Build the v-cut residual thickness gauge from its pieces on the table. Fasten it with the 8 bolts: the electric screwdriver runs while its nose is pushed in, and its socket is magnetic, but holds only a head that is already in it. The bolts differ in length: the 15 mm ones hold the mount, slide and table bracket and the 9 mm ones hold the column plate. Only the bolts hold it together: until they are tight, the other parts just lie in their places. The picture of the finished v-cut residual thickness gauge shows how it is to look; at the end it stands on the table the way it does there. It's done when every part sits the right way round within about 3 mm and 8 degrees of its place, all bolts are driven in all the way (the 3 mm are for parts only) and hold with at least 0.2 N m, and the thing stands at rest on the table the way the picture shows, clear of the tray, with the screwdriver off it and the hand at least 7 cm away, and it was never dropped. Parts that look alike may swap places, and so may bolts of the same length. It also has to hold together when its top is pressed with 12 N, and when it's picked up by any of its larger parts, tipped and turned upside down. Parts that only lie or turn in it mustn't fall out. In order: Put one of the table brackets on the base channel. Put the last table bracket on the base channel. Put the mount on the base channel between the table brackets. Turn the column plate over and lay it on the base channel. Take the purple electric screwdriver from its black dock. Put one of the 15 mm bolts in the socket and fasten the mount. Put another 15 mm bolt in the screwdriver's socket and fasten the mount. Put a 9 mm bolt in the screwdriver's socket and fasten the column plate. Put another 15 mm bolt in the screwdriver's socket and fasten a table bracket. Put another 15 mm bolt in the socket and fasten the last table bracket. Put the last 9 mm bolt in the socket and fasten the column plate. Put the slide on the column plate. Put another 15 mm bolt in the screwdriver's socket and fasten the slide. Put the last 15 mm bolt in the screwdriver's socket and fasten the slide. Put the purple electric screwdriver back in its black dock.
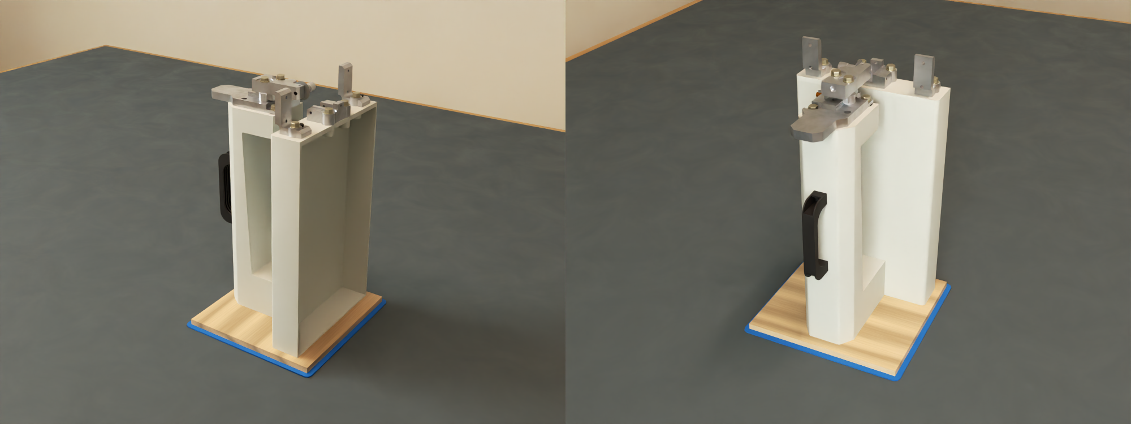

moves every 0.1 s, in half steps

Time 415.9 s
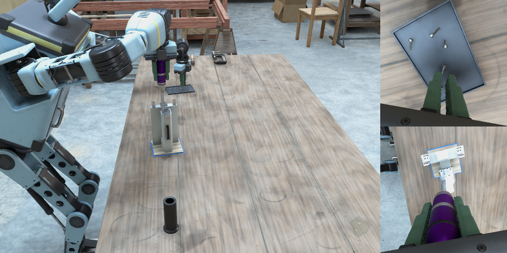C529 R473628569500600500598500521032e445585498 L488700723501600500543500590008e411645714

hold
hold
R500510500
hold
hold
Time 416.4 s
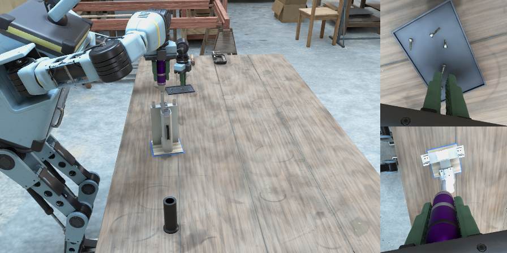C529 R473628569500600500598500521032e445585498 L488699723501600500543500590008e411645714

hold
R500510502
hold
hold
hold
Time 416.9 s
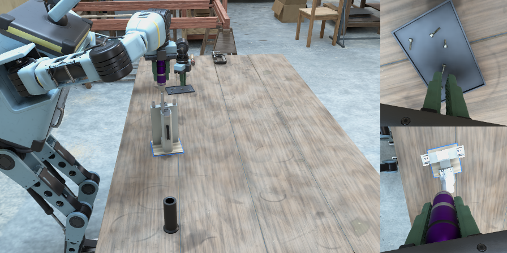C529 R473629569500600500598500521032e445585498 L488699723501600500543500590008e411645714

hold
R500510500
hold
hold
hold
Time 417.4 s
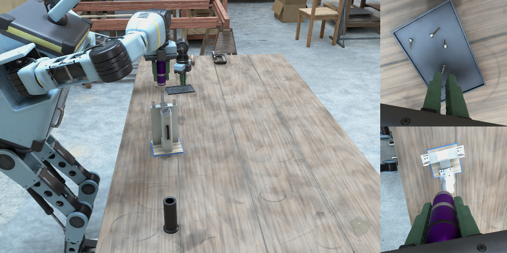C529 R473629569500600500598500521032e445585498 L488699723501600500543500590008e411645714

hold
R500510500
hold
hold
hold
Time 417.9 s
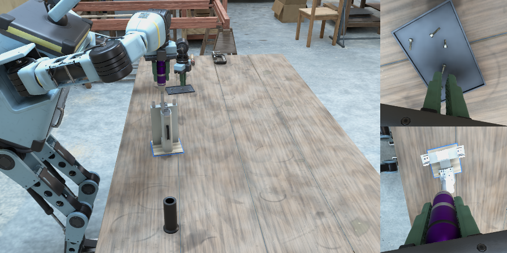C529 R473629569500600500598500521032e445586498 L488699723501600500543500590008e411645714

hold
R500510500
hold
R500512500
hold
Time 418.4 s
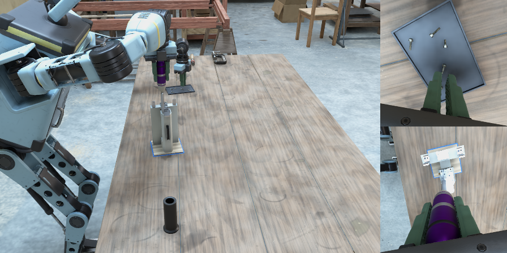C529 R473629569500600500598500522032e445586498 L488699723501600500543499590008e411645714

hold
hold
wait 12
R500508500
R500500500
R502490500
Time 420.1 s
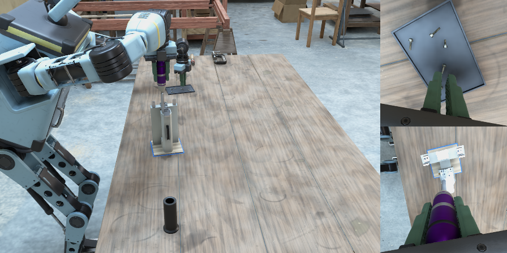C529 R473629569500600500598500521032e445586498 L488699723501600500543500590008e411645714

R502484502
R502474502
R498466506
R495466514
R493464532
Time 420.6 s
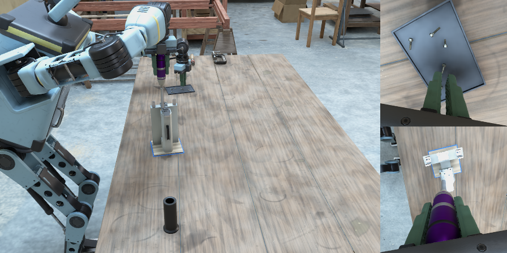C529 R473623570499600500598501521032e445583500 L488699723501600500543499590008e411645714

R490464554
R483468571
R481470581
R481474577e503474570
R483478567
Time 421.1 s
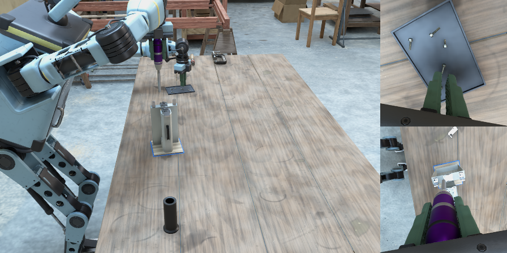C529 R469615586499600500598501521032e447577516 L488699723501600500543500590008e411645714

R486482551
R490488536
R495494516
R498498504
hold
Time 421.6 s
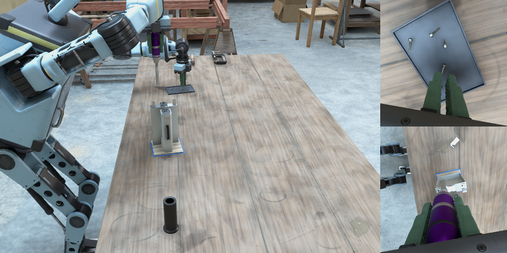C529 R466612596499600500598501521032e447574524 L488699723501600500543500590008e411645714

hold
R500498500
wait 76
L500504500
L500508498
L500512498
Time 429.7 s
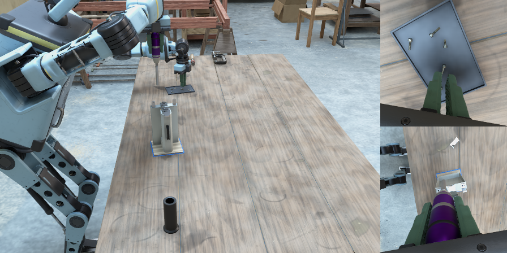C529 R467612596499600500598501521032e447574524 L488700723501600500543500590008e411645714

L500512498
L500512498
L500512498
L498512498
L498512500
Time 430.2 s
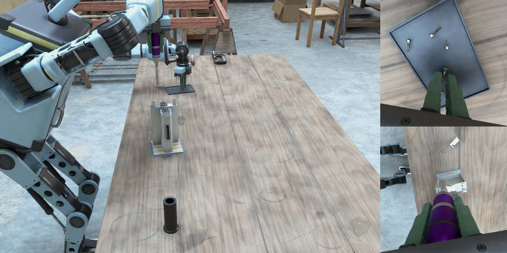C529 R467612596499600500598501521032e447574524 L488704722501600500543500590008e411646713

L500512500
L500512500
L500510500
L500508502
L500500500
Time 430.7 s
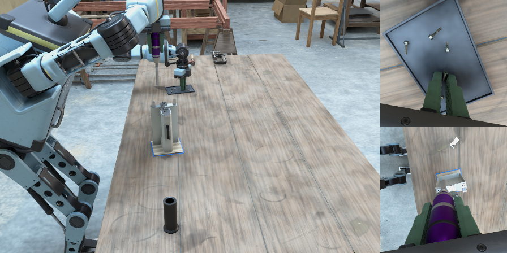C529 R466611596499600500598501521032e447574524 L488706722501600500543500590008e412647712

hold
hold
hold
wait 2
L500500500500500500492
hold
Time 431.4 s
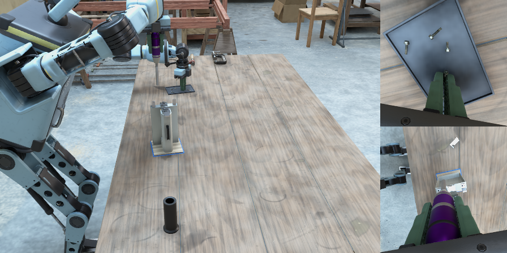C529 R467612596499600500598501521032e447574524 L488706722501600500543500590002e412647712

hold
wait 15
L500494502500500500508
L500482500
L500472494498504498500
L497470482496512496500
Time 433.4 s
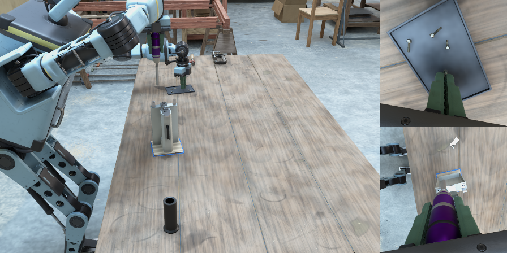C529 R467612596499600500598501521032e447574524 L489703722501600500544500590002e411646713

L492472464492524494500
L485472437488542490500
L481470417485556483500
L480468405483566475500
L480466403483570471500
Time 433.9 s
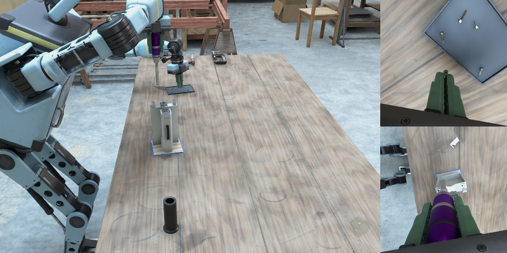C529 R467612596499600500598501521032e447575524 L485695707510599489572500569002e402647719

L482466407485572467500
L484466411488574463500
L486468413490572460500
L488468413492570458500
L486472415494568454500
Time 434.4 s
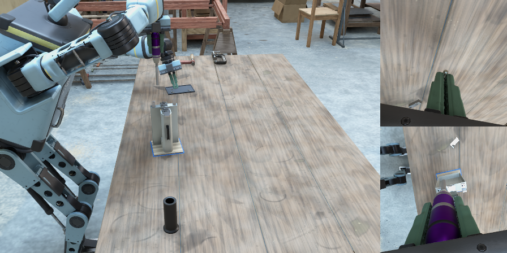C529 R466612596499600500598501521032e447575524 L480686680528589465596472505002e392648723

L486472415498566450500
L485470417500562448500
L485468419502560444500
L483468421504558442500
L483468421507554438500
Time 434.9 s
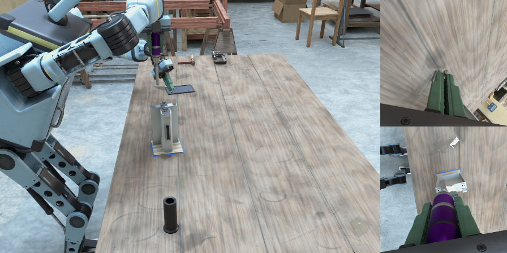C529 R467612596499600500598501521032e447574524 L476678658542572445559432456002e385650724

L483468421509550436500
L481468421509548434500
L483468421511544432500
L483468419513540430500
L481466417515536429500
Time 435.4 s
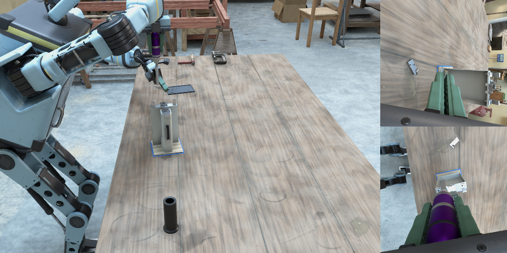C529 R467612596499600500598501521032e447574524 L472669637553548431488423437002e382656721

L480464415517532427500
L480462415517528425500
L480460411517524425500
L478460405519520427500
L478460405517514431500
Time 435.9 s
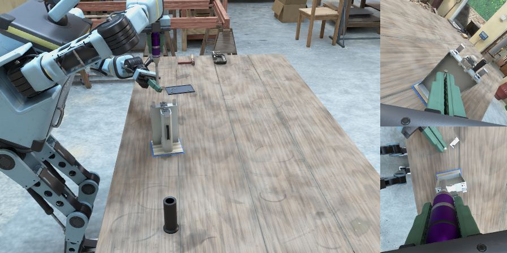C529 R466612596499600500598501521032e447574524 L466659613559521422431464437002e384668711

L486462411515510439500e521548437
L495468426512506452500
L510480446509504468500
L513490467505502484500
L509496484
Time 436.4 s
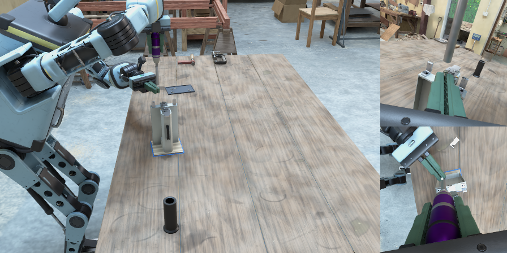C529 R467612596499600500598501521032e447574524 L466651596560506421420500439002e390676697

hold
L500500502500500500500
hold
hold
hold
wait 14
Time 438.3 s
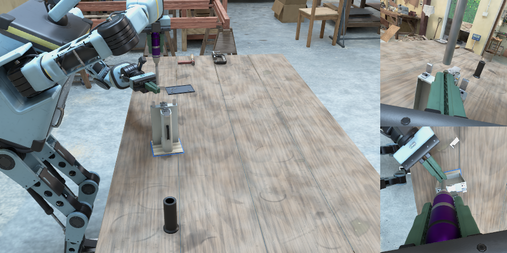C529 R467612596499600500598501521032e447574524 L466651595560506421420500439002e390677696

R498502500
R496508498
R496512496
R498510498
R500508500 L500498500
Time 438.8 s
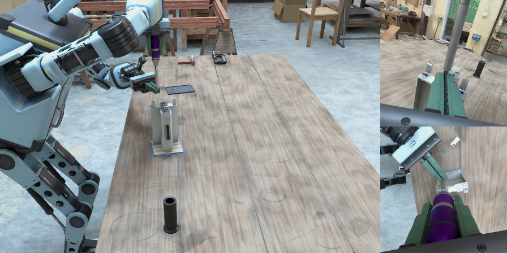C529 R466614596499600500598501521032e447575523 L466651595560506421420500439002e390677696

R500508502
R498510502
R498514502
R500514500 L500496498498500498508
R500516498
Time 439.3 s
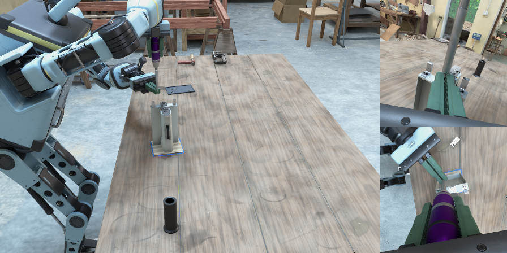C529 R466616596500600500598500521032e448576523 L466652595560507421420500439003e390677696

R498514500
R498510500
R500502500
R500492500
R502490500 L500494500
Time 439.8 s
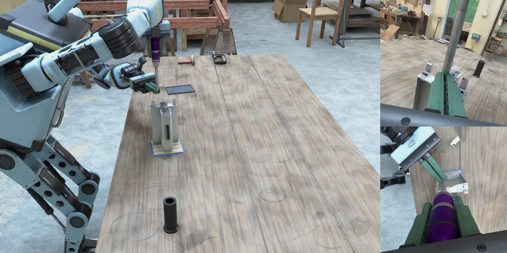C529 R466615596499600500598501521032e448576523 L466651595560506420420500440003e390676697

R500500500500500500500 L500500500500500500500
hold
hold
hold
hold
L500498500
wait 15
L500500500500500500514
L500500500500500500507
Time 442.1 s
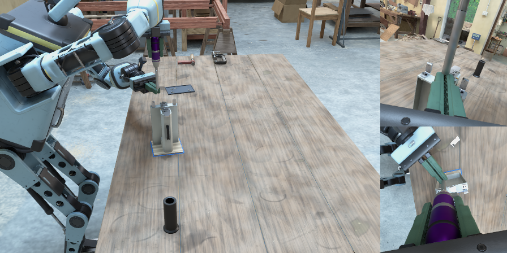C529 R466616596500600500598500521032e448576523 L466652595560506420420500440002e391676697

hold
L500500500500500500497
L498500502500500500497
L490500512
L483502525
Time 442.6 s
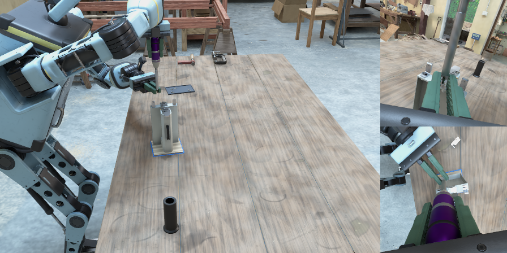C529 R466616596499600501598501522032e448577522 L466652596560506420420500440010e390676697

L478506541502500500508
R500496498 L480512553508500504500
R495496484 L489520572514500509500
R491496466 L500528586522500511500e488406596
R490502450 L508534594527502513500
